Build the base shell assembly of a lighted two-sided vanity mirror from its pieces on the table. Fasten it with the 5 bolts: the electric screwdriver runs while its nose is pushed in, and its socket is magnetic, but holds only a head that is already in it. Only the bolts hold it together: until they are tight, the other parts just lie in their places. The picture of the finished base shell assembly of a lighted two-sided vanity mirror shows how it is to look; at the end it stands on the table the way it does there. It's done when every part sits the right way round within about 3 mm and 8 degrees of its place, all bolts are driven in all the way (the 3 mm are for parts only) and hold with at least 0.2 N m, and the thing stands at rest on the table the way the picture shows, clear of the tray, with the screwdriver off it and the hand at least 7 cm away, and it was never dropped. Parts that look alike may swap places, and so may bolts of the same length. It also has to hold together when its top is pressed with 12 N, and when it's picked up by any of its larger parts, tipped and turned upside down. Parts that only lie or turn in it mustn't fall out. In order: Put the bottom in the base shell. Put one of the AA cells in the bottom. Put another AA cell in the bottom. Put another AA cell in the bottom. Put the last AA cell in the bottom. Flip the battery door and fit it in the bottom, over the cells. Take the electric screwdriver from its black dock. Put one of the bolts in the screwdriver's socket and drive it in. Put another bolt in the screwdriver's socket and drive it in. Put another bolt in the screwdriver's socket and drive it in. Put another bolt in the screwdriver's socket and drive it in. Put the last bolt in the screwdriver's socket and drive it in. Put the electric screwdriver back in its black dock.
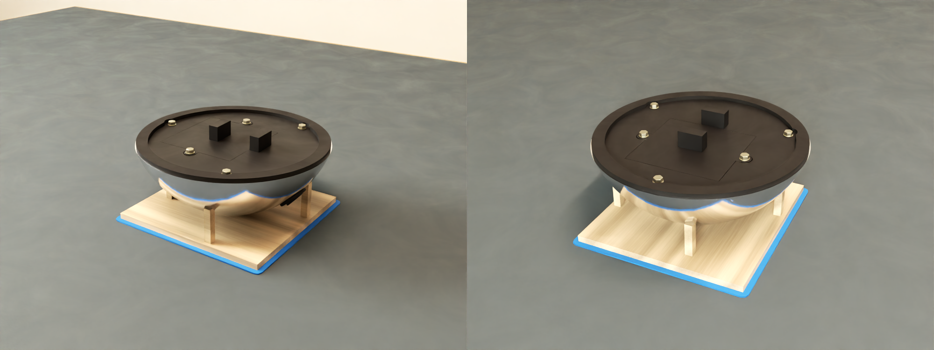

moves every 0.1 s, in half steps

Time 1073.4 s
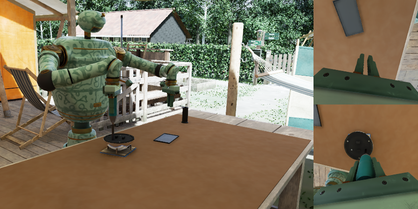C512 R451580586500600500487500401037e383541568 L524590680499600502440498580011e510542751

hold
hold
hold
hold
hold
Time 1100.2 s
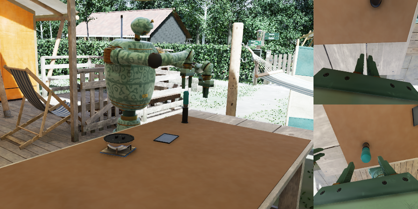C512 R555570738500600500439500421070e499522690 L592590766499600502439498580011e577542837

done
